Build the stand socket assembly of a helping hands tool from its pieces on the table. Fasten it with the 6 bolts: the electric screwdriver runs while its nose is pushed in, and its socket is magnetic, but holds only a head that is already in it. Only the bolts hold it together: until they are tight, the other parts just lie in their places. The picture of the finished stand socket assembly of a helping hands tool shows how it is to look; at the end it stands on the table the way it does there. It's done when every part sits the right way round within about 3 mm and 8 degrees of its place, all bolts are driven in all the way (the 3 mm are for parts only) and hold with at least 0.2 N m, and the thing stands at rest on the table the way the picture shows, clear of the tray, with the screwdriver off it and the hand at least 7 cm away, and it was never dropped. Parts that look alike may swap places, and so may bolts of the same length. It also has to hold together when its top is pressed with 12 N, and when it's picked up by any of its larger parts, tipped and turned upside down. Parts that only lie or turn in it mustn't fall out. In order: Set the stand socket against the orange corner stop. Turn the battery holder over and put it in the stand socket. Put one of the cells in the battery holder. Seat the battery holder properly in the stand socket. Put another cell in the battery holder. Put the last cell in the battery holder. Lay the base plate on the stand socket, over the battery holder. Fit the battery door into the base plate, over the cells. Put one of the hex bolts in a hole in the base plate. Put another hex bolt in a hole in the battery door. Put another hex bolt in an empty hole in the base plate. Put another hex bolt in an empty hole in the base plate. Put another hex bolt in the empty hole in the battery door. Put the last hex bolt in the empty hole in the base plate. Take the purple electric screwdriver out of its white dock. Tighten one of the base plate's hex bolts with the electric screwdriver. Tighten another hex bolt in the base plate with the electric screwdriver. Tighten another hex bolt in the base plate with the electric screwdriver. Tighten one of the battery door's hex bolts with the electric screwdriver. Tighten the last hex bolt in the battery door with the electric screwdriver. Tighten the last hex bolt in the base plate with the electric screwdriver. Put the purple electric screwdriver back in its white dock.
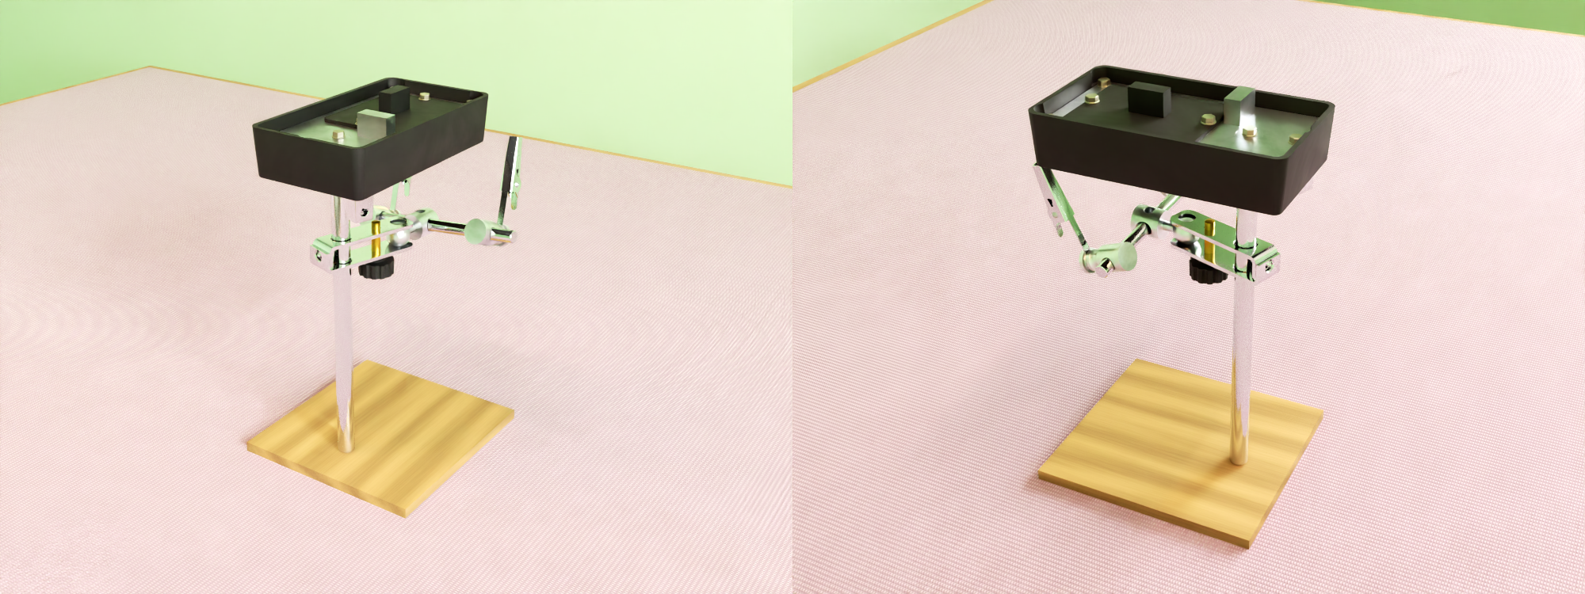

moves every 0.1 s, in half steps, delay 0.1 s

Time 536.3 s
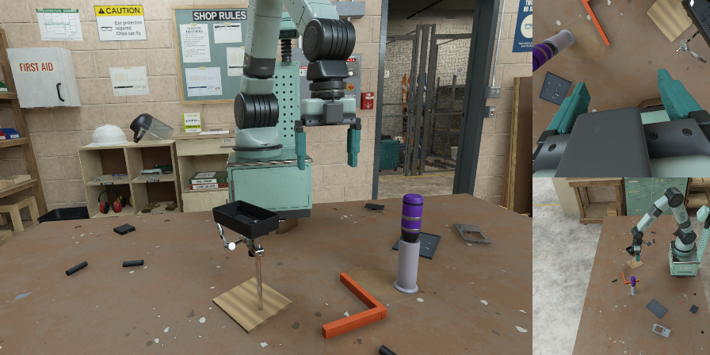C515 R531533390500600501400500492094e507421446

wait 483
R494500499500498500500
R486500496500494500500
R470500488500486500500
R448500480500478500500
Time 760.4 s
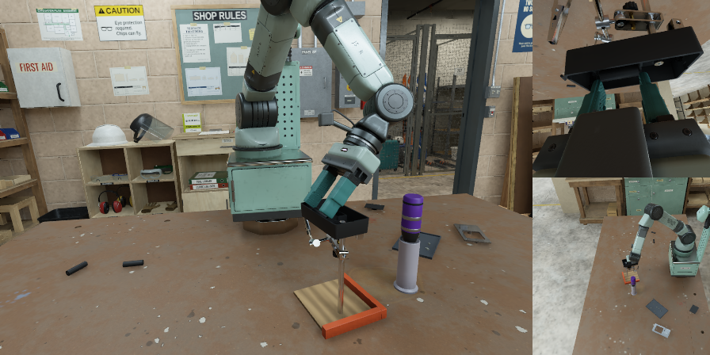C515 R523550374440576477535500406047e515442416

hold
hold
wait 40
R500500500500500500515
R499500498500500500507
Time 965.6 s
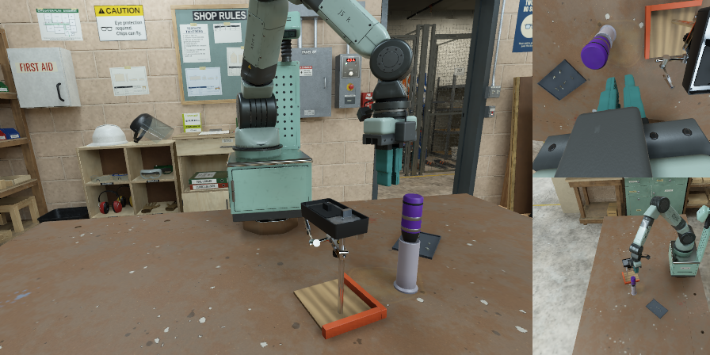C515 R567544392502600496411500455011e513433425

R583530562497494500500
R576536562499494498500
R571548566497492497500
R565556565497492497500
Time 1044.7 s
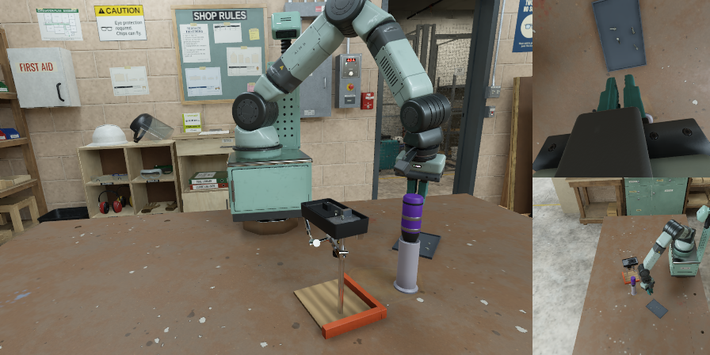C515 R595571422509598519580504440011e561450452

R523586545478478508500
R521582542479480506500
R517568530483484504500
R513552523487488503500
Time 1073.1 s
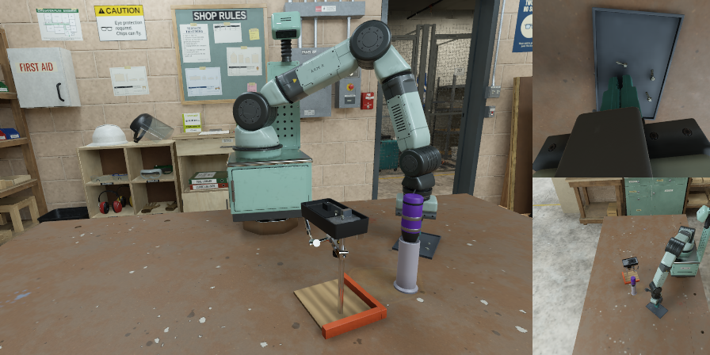C515 R600598432505599509591500459006e572466452

R483438483510510497500
R476424476513512494500
R471414470519516492500
R464408465521520491500
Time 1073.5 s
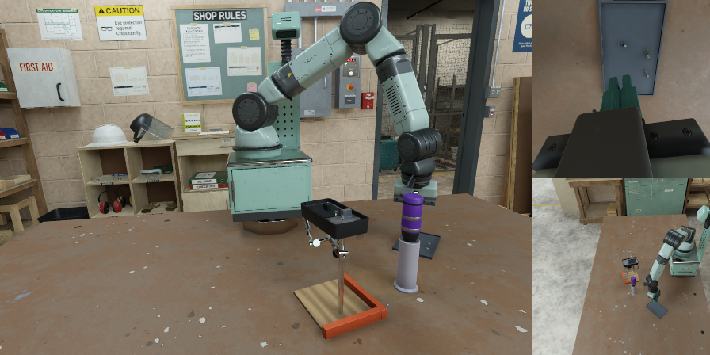C515 R595581427510598518587500451006e561453447

R463410463522520490500
R459412459521522488500e423446459
R455414457523524487500
R454414455524524486500
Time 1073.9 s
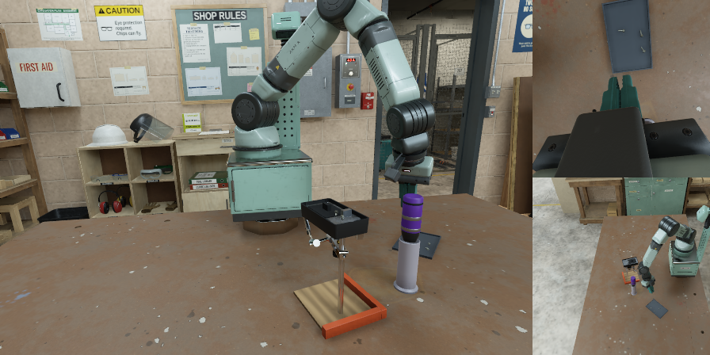C515 R588565420521593529579501439006e550444441

R453416451525526483500
R450420448525526480500
R450432448524526478500
R451440445522526477500
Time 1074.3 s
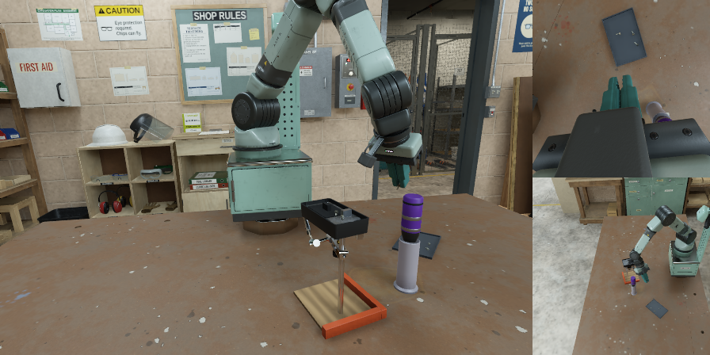C515 R578548410539584539567503426006e534436435

R447450437523530471500
R442460431523532468500
R436472426521534465500
R436482423520534464500
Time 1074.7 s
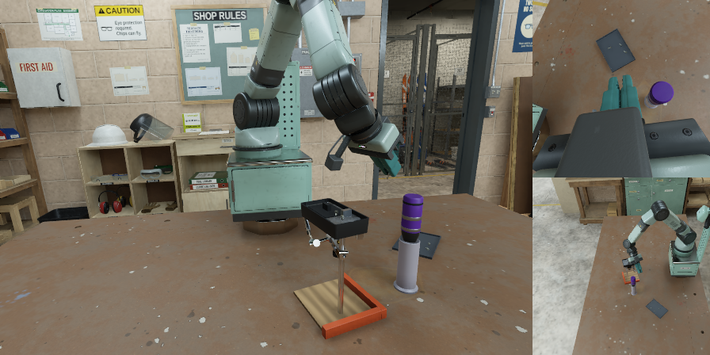C515 R564537394567564539548504412006e518437423

R436494420517534461500
R431502417514536460500
R432508419510536458500
R431512420507534458500
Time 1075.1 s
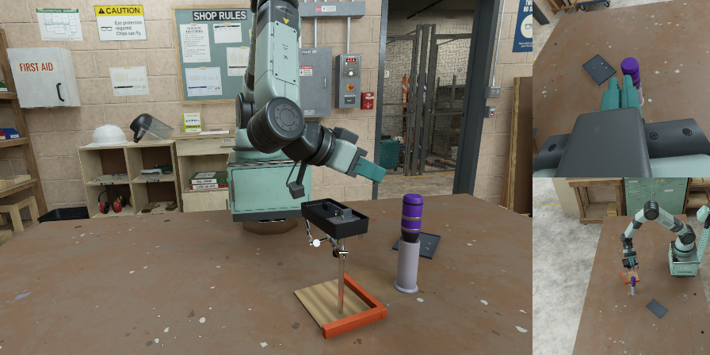C515 R552537379587541527528504404006e508444412

R436518423504532461500
R443520433502528465500
R456520445502524473500
R466518458499518480500
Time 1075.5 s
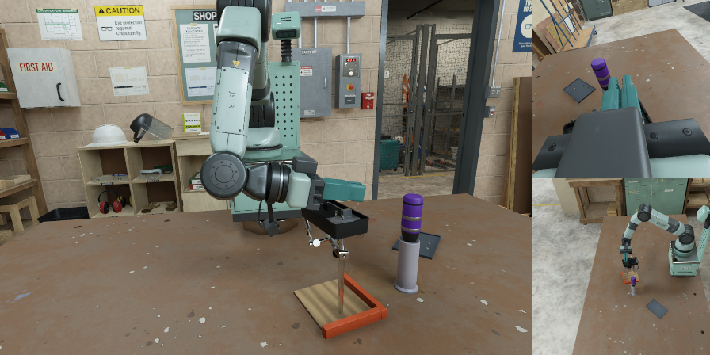C515 R538541363599513506506502400006e491462398

R481512477498510488500
R491510489501504494500
hold
hold
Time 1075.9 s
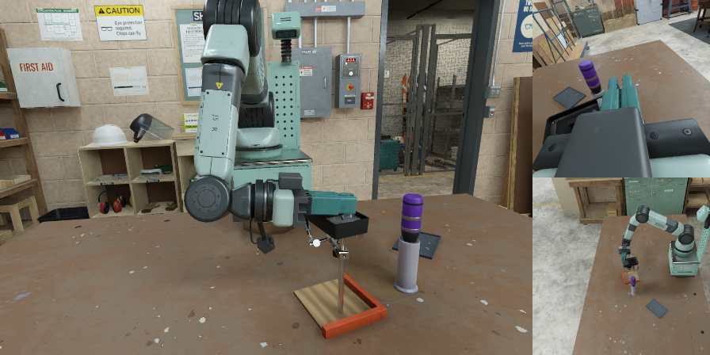C515 R536543360600507501501502400006e488466396

hold
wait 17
R500504500
R499508498
R499510498
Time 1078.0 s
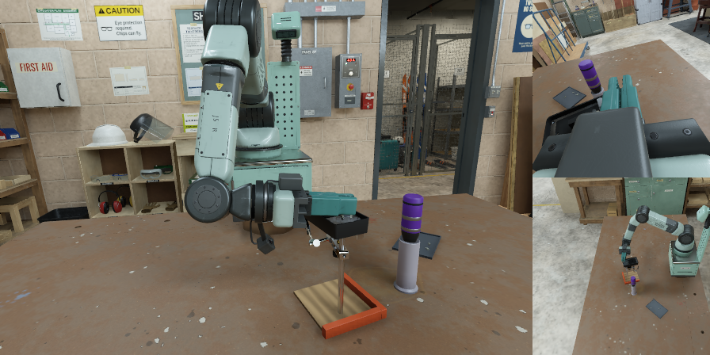C515 R536543360600508502501502400006e488467395

R500510500
R500508500
R500504500
R500502500
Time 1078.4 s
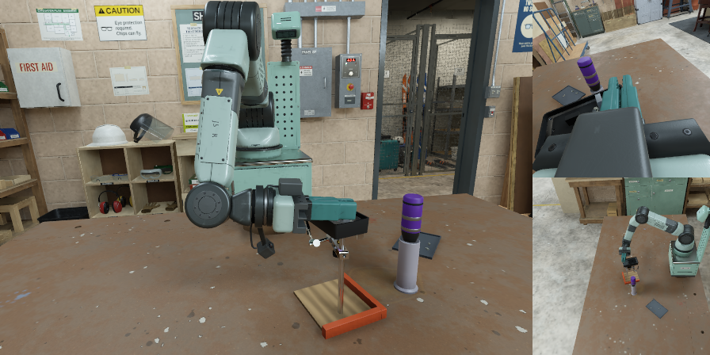C515 R536545360600508502501502400006e487468395

hold
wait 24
R500500500501500502500
R500500500505500503500
hold
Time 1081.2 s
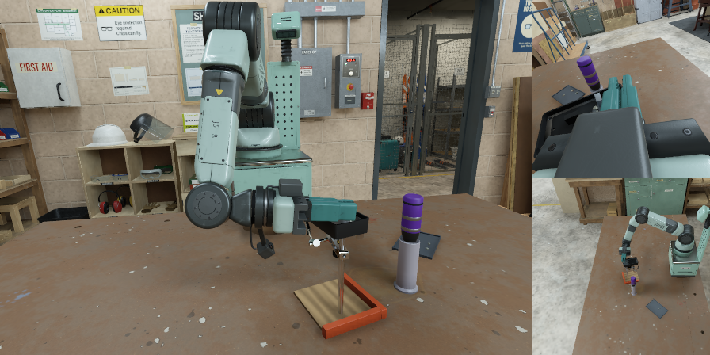C515 R536545360600509502501503400006e488468395

R500502500
R500504500
R500504500
R500504500
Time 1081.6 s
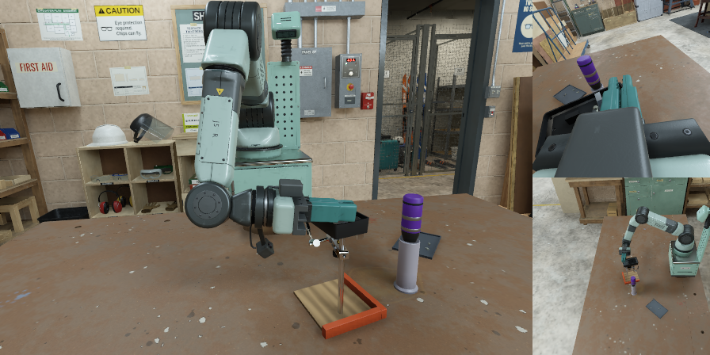C515 R536546360600509502501504400006e488468395

hold
hold
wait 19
R500500500500500500514
R500500500500500500505
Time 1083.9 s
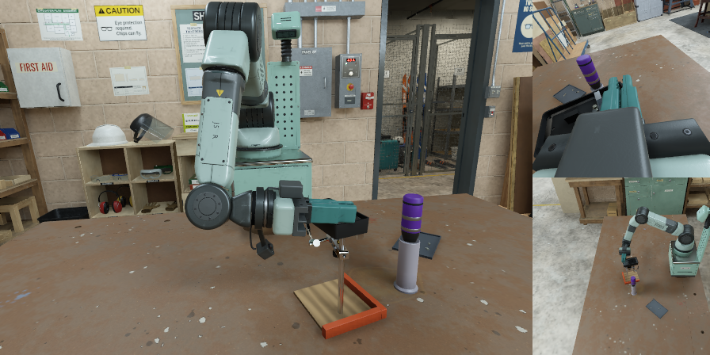C515 R536546360600509502501504400006e488468395

hold
hold
hold
hold
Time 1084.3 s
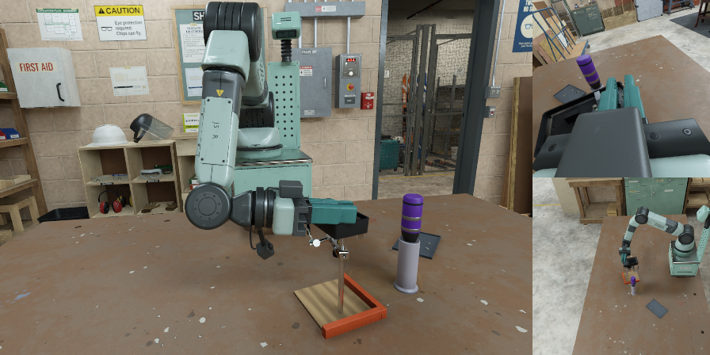C515 R536546360600509502501504400011e488468395

hold
hold
hold
hold
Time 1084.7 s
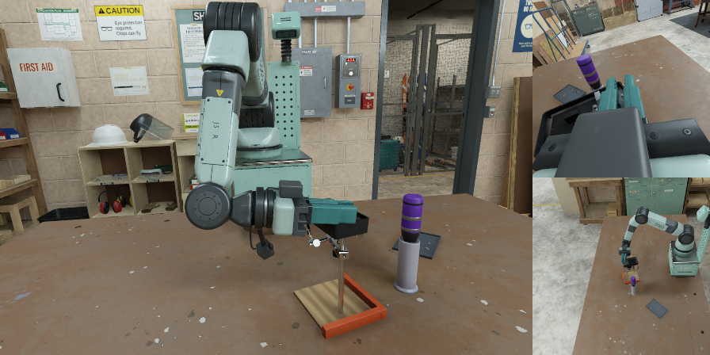C515 R536546360600509502501504400011e488468395

hold
hold
hold
hold
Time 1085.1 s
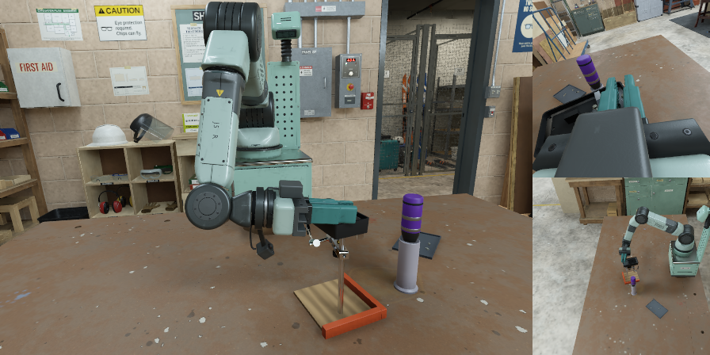C515 R536546360600509502501504400011e488468395

hold
hold
hold
hold
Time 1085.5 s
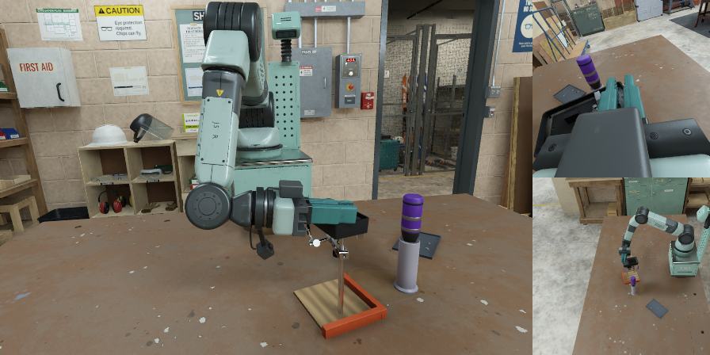C515 R536546360600509502501504400011e488468395

hold
hold
hold
hold
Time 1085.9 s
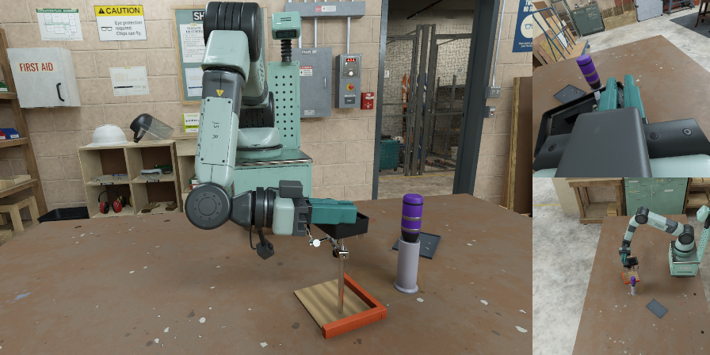C515 R536546360600509502501504400011e488468395

hold
hold
hold
hold
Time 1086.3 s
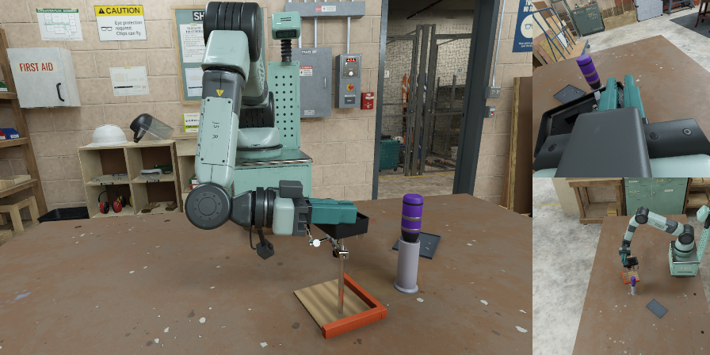C515 R536546360600509502501504400011e488468395

hold
hold
hold
hold
